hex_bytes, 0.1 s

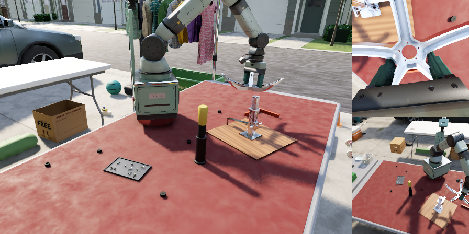R 393 359 1243, -2 100 -5, -61 3 79, 70. Camera 548, 0 40 92, 100 -1 0

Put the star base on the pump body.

8997457BA7FC8187B55D0
